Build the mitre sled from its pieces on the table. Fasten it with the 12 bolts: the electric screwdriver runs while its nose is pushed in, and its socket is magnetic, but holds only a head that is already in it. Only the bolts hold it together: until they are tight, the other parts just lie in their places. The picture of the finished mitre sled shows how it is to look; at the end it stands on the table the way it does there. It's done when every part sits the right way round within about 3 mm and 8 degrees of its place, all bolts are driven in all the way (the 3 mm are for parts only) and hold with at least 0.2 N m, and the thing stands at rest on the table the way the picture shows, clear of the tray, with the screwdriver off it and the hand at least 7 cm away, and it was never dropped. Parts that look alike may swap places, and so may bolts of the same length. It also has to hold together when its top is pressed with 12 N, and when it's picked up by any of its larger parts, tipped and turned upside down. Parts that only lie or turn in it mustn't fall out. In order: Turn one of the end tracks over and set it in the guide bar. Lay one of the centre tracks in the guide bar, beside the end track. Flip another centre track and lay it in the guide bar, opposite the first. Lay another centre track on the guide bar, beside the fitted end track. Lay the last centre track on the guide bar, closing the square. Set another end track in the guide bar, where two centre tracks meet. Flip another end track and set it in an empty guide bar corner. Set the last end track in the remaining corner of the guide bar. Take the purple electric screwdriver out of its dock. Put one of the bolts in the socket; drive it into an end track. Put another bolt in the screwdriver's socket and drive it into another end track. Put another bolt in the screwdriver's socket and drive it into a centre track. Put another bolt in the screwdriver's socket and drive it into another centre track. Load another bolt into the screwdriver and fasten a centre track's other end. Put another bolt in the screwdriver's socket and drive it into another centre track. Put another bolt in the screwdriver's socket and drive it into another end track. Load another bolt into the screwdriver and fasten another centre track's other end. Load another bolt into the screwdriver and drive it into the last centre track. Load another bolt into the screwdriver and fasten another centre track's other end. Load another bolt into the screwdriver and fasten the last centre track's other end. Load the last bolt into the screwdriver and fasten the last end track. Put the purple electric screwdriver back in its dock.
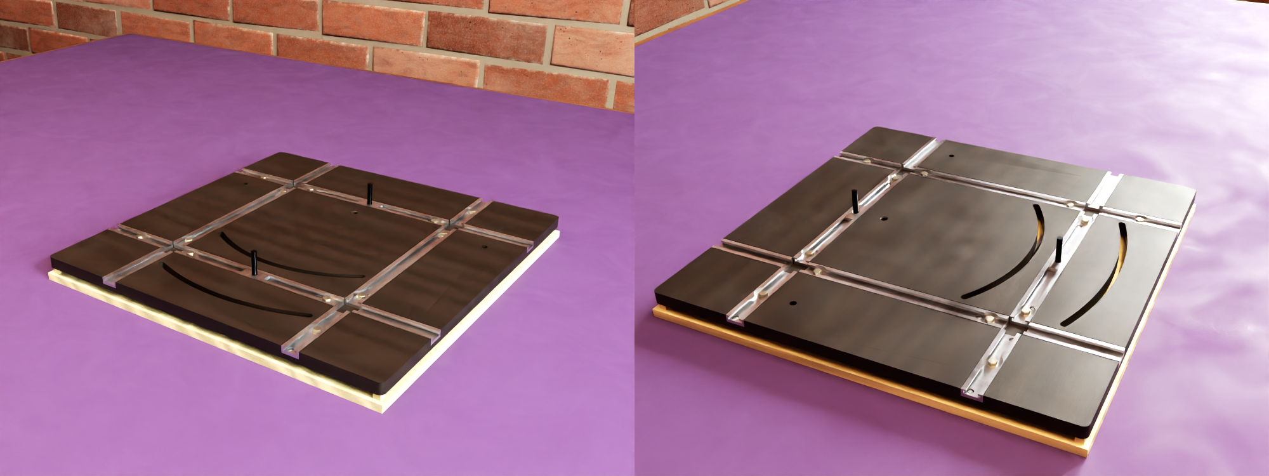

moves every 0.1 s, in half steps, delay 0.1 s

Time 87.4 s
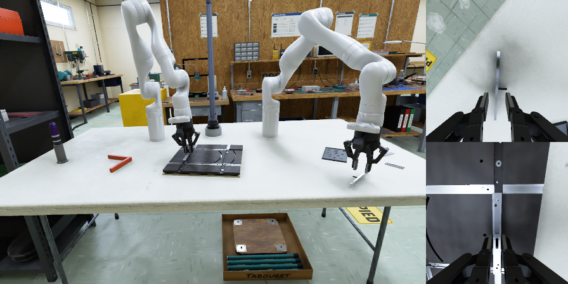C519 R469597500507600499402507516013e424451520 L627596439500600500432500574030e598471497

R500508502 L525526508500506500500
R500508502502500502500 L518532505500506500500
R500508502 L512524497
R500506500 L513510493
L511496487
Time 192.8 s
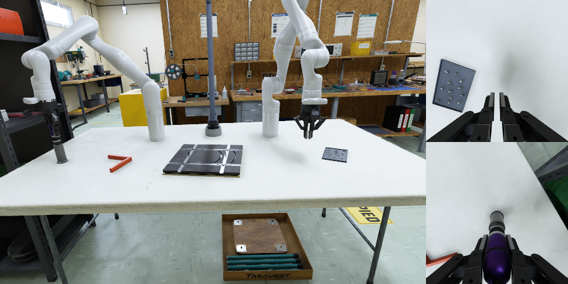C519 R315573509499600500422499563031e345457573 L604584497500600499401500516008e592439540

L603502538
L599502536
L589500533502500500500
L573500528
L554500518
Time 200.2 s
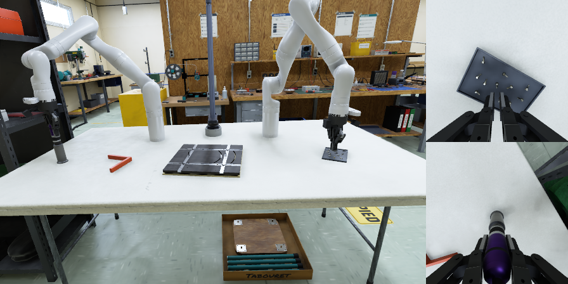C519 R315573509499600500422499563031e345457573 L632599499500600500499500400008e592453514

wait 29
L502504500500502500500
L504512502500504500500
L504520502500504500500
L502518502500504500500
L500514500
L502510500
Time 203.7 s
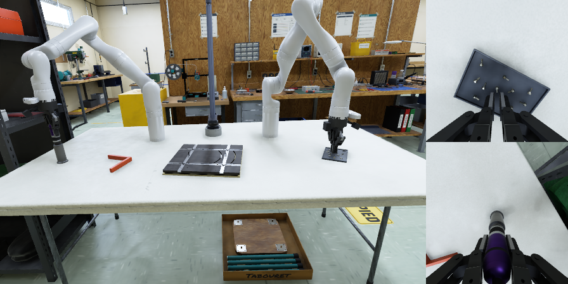C519 R315573509499600500422499563031e345457573 L633603499500600500496500400008e595455513

L500506500
L500502500
L500504500
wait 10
L500502498
L500502498500502500495
hold
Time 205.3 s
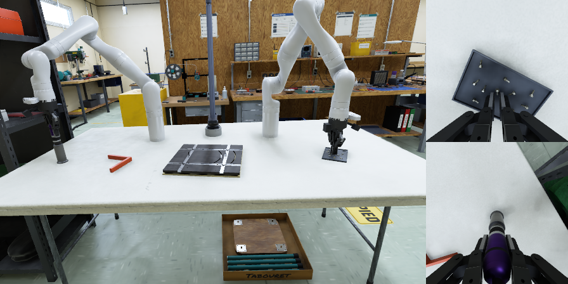C519 R315573509499600500422499563031e345457573 L633604499500600500496500400008e596456512

hold
hold
hold
hold
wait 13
R500496500 L498494500
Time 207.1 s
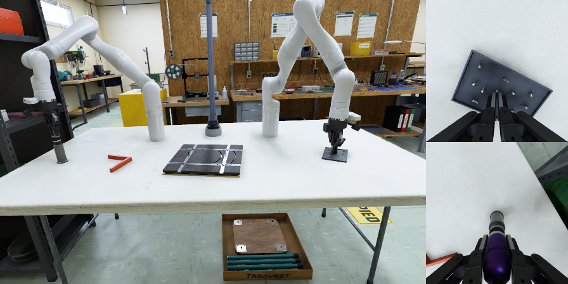C519 R315573509499600500422499563031e345457573 L633604499500600500495500400001e596456512

R500484500 L496480502
R500462500 L490458501
R498440500 L478438502500506502500
R500424500e517484515 L462438499499520508500
R500410500e514488521 L450456502499538518500
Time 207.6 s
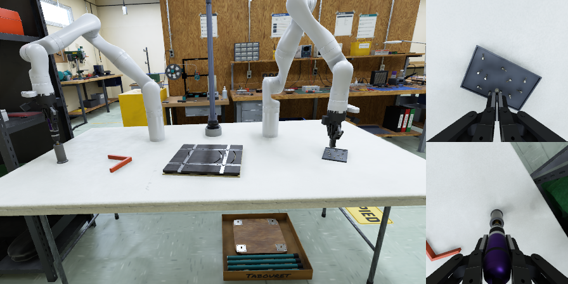C519 R315564509499600500422499563031e348455574 L630594499499600499491499400001e591451518

R502416500 L444478503498550522500
R506442500 L448488502496554524500e553488534
R524466500 L450494502492554525500e567492537
R552472498 L454496502490552525500e573498536
R578480496 L454496504488552525500e579504536
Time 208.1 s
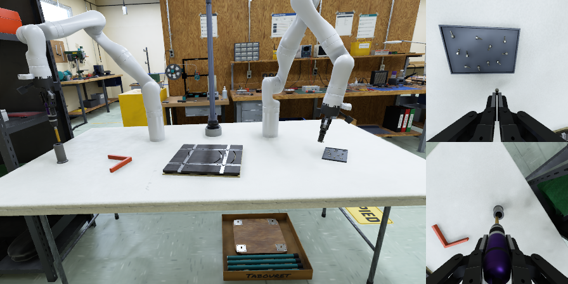C519 R319548509499600500422499563031e353451578 L616589500479598500449489415001e598445528

R594486496500500500500 L454498504484552525500e583508535
R602494500 L452500504482550526500e587514535
R604498498 L452500502480550526500e591522537
R604500496500498498500 L454498502478548526500e589526533
R604500498 L452500504476546526500e580530526
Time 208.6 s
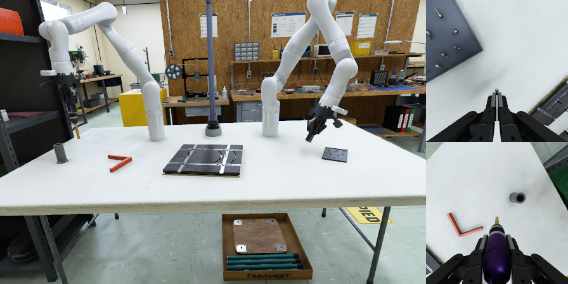C519 R345546508499600501422499563031e368442579 L603588500458591501421464451001e619448537

R604500498 L452500502474546526500
R606498497 L454500502472546526500
R606498495 L456500502470544525500
R608498495500498500500 L454500504468542525500
R608498497 L450498504466542527500
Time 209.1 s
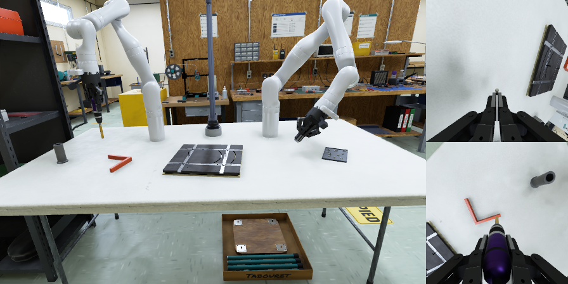C519 R373546507499600500422499562031e384436579 L591588501440580501420440498001e637456541

R610498497 L452498502464540527500
R610498497500498498500 L452500502462540527500
R610500497 L452500504460538527500
R610500497500498498500 L452498504458536525500e576582518
R608498497 L452498504456534526500
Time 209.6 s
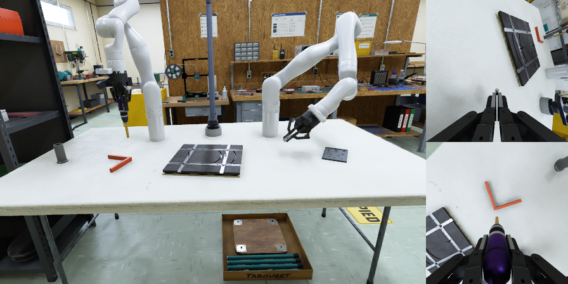C519 R403547507499600501421499561031e397433578 L578588502423564502444432548001e655472544

R608498497 L450498504456530526500
R608498497 L452498504454528526500
R606500497500498498500 L454498504454526526500
R606498495 L456500502454524526500
R608498497 L454500502452524526500
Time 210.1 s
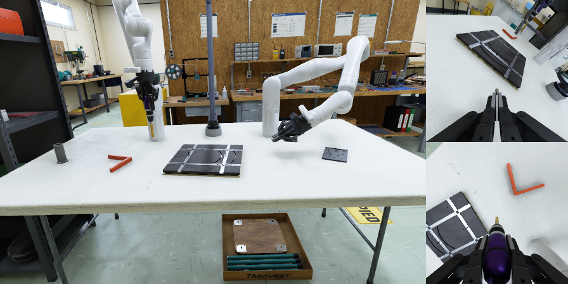C519 R431547506499600501420499560031e398433570 L565587503411546502477452585001e672497548

R612498497500498500500 L454500502448520526500
R612500497 L452502504448518524500
R610500497500498498500 L444510505454516522500
R610500499 L440520503461512519500
R610498497498498498500 L446516502477506512500
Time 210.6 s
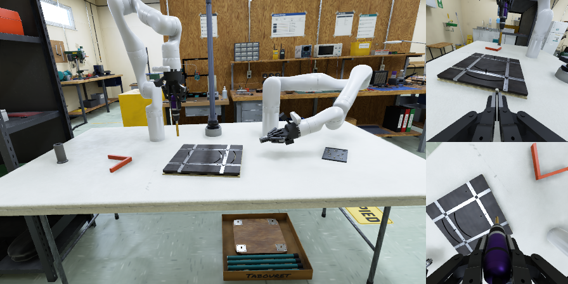C519 R460547505499600501420499560031e401437550 L551589504403526502500492600001e680529550

R610498497 L458508501490502505500
R612500497 L476502500
R610500499500498500500 L492500501
R610498499
R610498499500498498500
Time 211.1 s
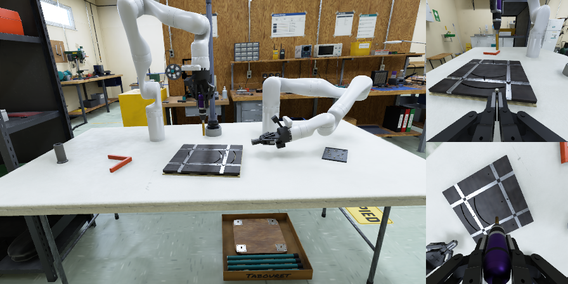C519 R487547505499600501419498559031e417444531 L544591504402522502502500600001e679541545

R610500499
R608500497498498498500
R610498499
R610498499
R604500498
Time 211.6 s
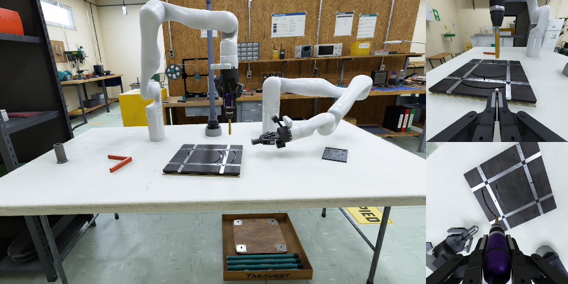C519 R516547504499600501419499558031e441454521 L544591504403522502502500600001e679541545

R596504496
R574506496
R550510500
R526508498
R514508499
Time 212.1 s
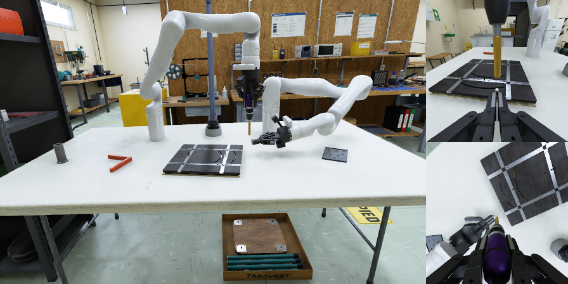C519 R539549504499600500419499558031e462465519 L544591504403522502502500600001e679541545

R506504500
R504502500
hold
hold
hold
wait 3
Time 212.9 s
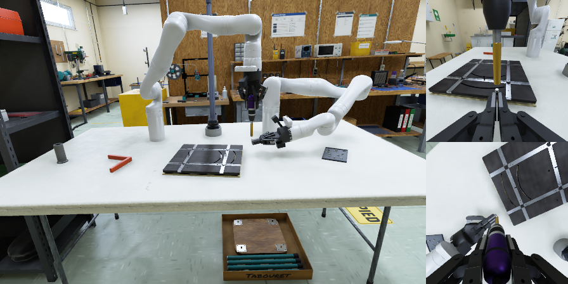C519 R541550504500600500418500558031e463466519 L544591504403522502502500600001e679541545

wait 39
R500500500
R502506500
R502512498500500502500
R500514498
R500508500
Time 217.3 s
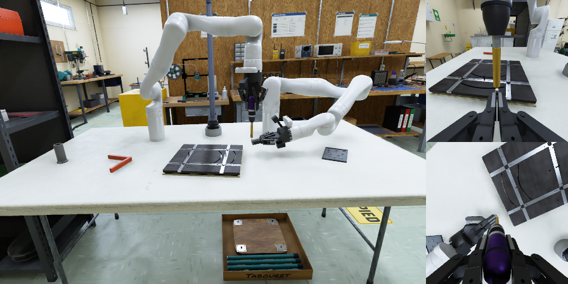C519 R541552503499600500418499558031e464467519 L544591504403522502502500600001e679541545

hold
R500502500
R500502500
R500504500
hold
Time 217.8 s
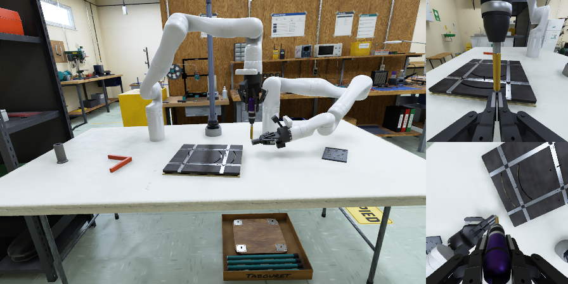C519 R541553503499600500418499558031e464468519 L544591504403522502502500600001e679541545

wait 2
R502502498
R500504498
R500508500
hold
R500504500
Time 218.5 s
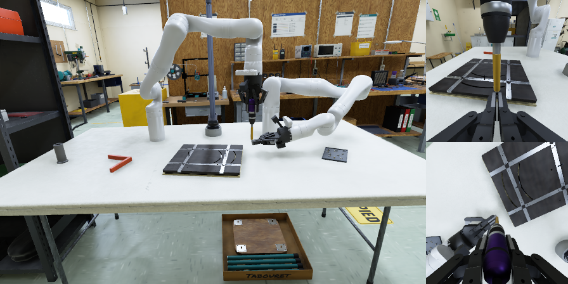C519 R541554503499600500418499558031e464468518 L544591504403523502502500600001e679541545

R500500500
R500498500500496500500
R500498500500482500500
R500500500500472500500
R498504498500480500500
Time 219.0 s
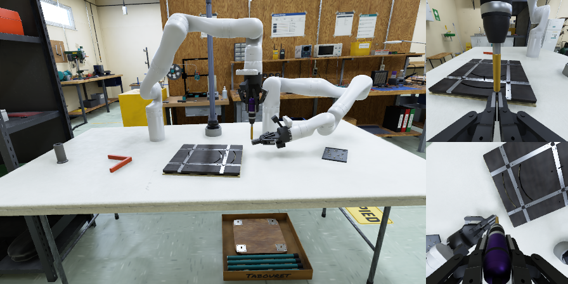C519 R541553503499600500417499556031e464468518 L544591504403522502502500600001e679541545

R498508498
hold
hold
R500500500
R502496500500496500500
R502496500500482500500
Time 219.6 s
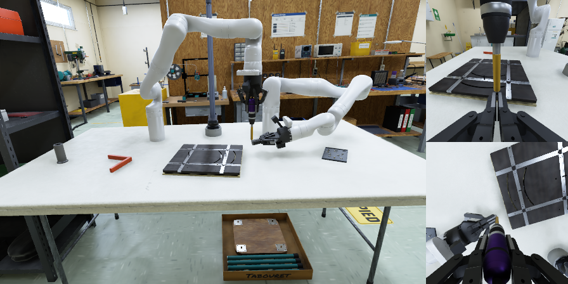C519 R541554503499600500411499545031e464468517 L544591504403523502502500600001e679541545

R500500502498472500500
R500504500498480500500
R500504500 L500500500
hold
hold
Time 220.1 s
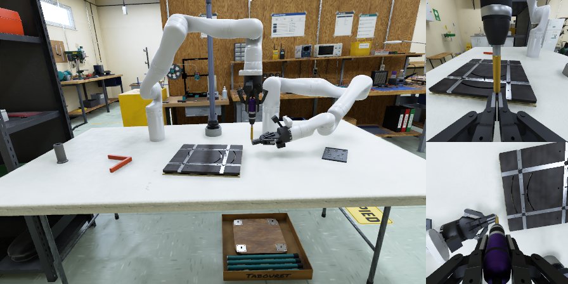C519 R541554503499600500405499532031e464469517 L544591504403522502502500600001e679541545

R500498500
R500494500500496500500
R500494500500482500500
R500496498500472500500
R500502498500480500500
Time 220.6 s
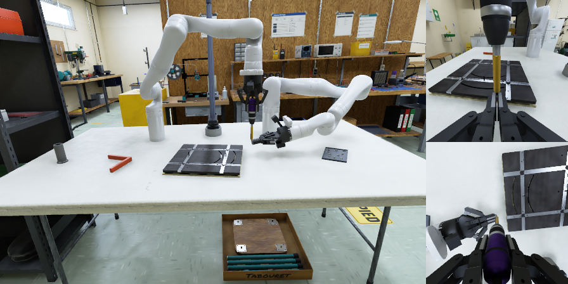C519 R541554504499600500403499524031e464469517 L544590504403522502502500600001e679541545

R500506500
R500504500498498500500
hold
R500500500
R500498500
hold
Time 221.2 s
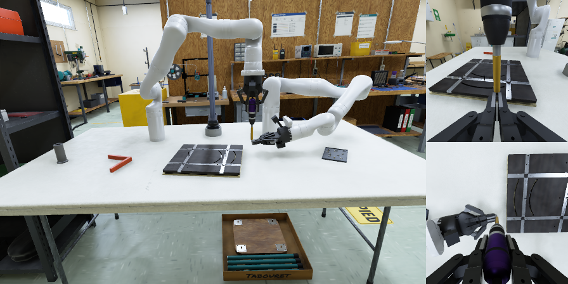C519 R541554504499600500402499518031e464470516 L544591504403522502502500600001e679541545

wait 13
L500500500500500500505
hold
hold
R500498500
L502500500
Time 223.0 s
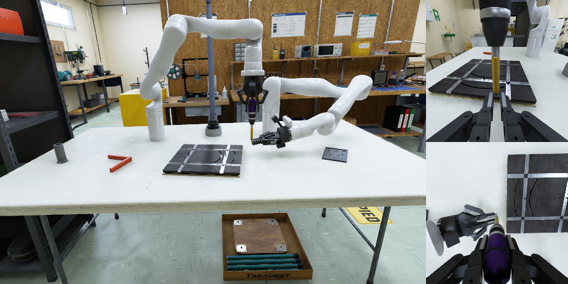C519 R541554503499600500402499518031e464470516 L544590504403522502502500600011e679541545

R500488500 L510498499
R498480500 L520496498
R492478497 L528490498
R479486490 L532486497502500500503
R454496478 L552488494508498495500
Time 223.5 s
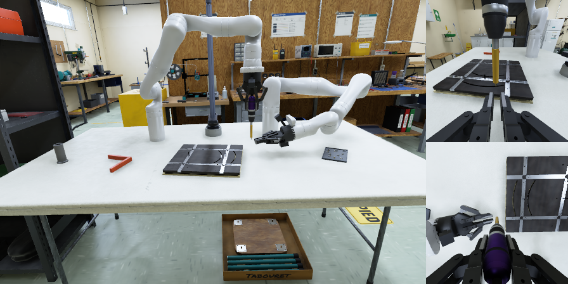C519 R540551503499600500402499517031e463468517 L547589504403522502502500600011e680539548

R435500469 L574492492517494489496e504420526
R421504464 L584498491534488475500
R415504461e422480478 L580502494551482464500
R411506461 L578502494559476459500
R411508461 L578504492557472457504
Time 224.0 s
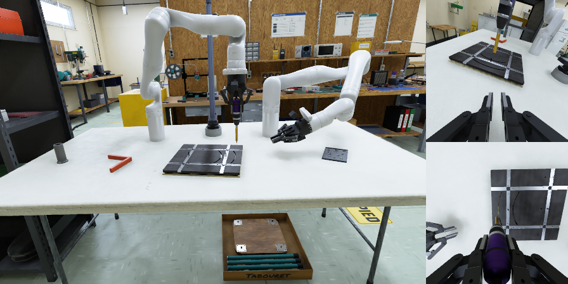C519 R521552494499600499402499518031e447463513 L568588502409542501488471595014e678512553

R413508463 L576504492553468458500
R417506463 L574504492549464460500e414360481
R421504466 L570502492543462460500
R425502468 L568502493539462463500
R425502466 L568502493537460463500
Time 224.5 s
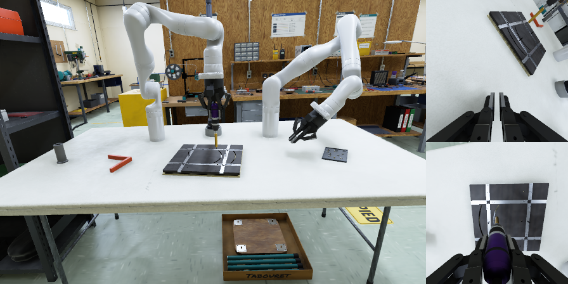C519 R500554485499600500402499518031e428458511 L585589500427569501449446567008e658474548

R427504466 L566502493533460463500
R431504467 L562502493527460466500
R435504471 L560502495525458466500
R435506471 L560502495521458466500
R433508471 L560502495519458466500e422458478
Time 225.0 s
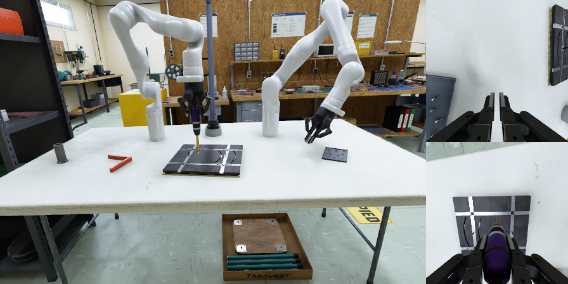C519 R480556476499600500402499518031e414456512 L604589498455589500413456520008e637455544

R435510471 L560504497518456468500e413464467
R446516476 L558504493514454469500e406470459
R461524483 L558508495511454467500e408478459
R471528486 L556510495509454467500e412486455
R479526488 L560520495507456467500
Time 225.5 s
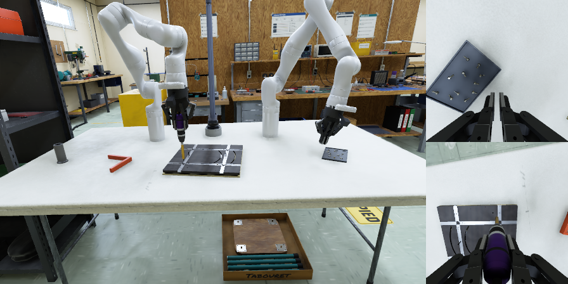C519 R467560470499600500402499517031e404457512 L619591497479598500404479480008e615447536

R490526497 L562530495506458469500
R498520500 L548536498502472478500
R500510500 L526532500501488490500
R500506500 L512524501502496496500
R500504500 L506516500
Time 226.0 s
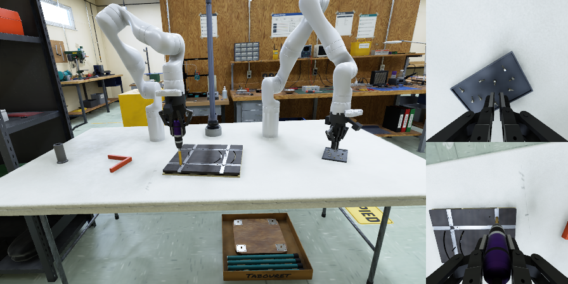C519 R464566469499600500402499518031e402459510 L632598496499600500413499451008e606449526

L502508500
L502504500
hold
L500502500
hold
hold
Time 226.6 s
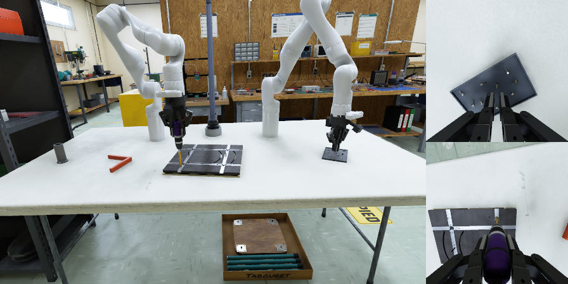C519 R464567469499600500402499518031e402459510 L633599495500600500413500451008e607450524

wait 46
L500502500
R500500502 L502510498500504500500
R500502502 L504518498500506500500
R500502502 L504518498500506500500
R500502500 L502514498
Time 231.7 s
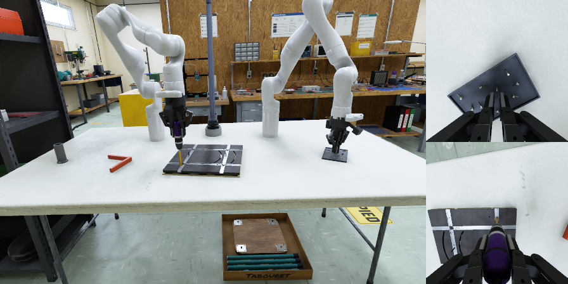C519 R464567469499600500402499518031e402459510 L633602495500600500412500453008e609452522

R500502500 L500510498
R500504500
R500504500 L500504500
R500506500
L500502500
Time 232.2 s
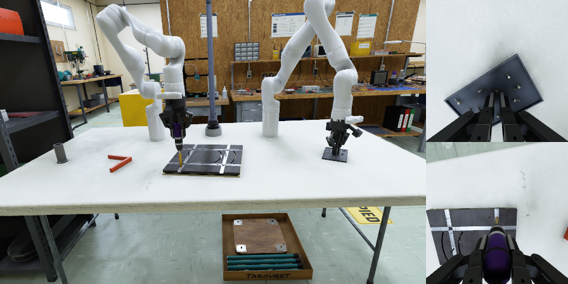C519 R464568469499600500402499518031e402460509 L633604495500600500411500454008e610453521

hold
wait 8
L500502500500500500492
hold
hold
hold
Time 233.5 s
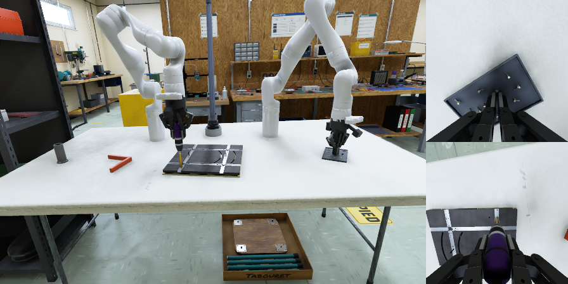C519 R464569469499600500402499518031e402460509 L633604495500600500411500454003e610453521

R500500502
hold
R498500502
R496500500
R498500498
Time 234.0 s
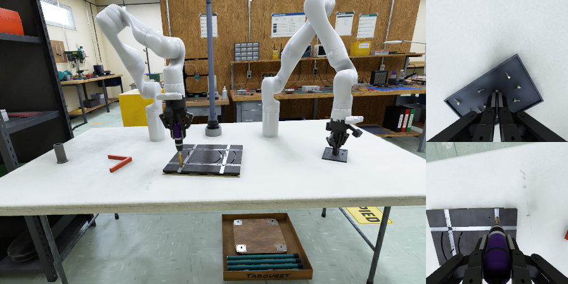C519 R464569469499600499402499518031e402460509 L633604495500600500411500454001e610453521

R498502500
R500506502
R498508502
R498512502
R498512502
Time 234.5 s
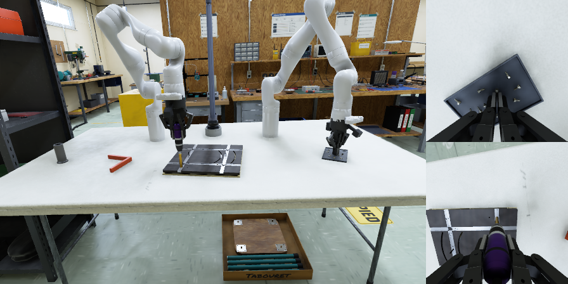C519 R464569469499600499402499518031e402460509 L633604495500600500411500454001e610453521

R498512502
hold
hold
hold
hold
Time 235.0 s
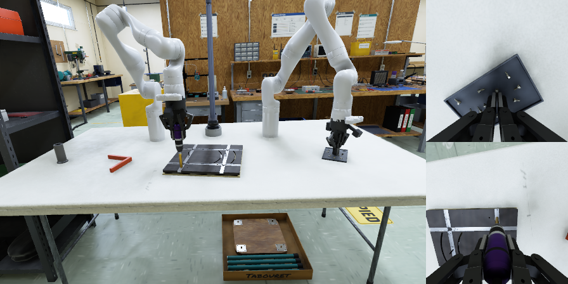C519 R464570469499600499402499518031e402460509 L633604495500600500411500454001e610453521

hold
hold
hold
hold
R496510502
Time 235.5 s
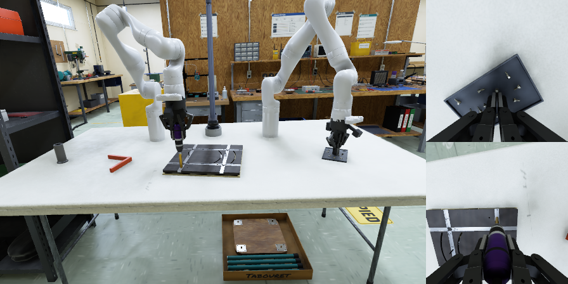C519 R464570469499600499402499518031e402460509 L633604495500600500411500454001e610453521

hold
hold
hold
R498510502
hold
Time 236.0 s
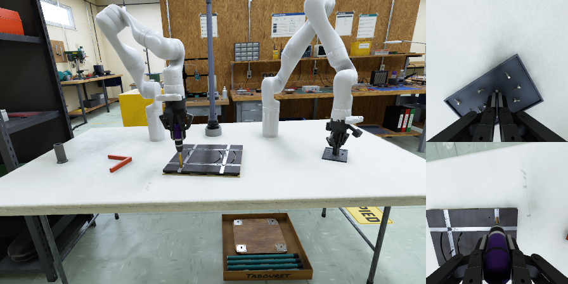C519 R464570469499600499402500518031e402460509 L633604495500600500411500454001e610453521

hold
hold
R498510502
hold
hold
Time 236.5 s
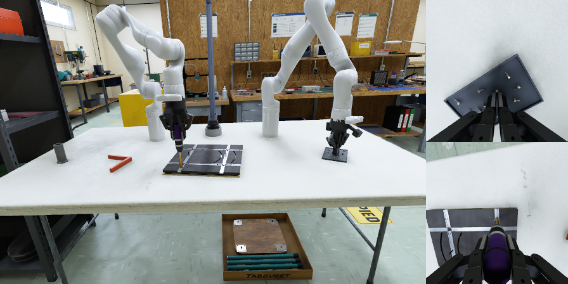C519 R464570469499600499402499518031e402460509 L633604495500600500411500454001e610453521

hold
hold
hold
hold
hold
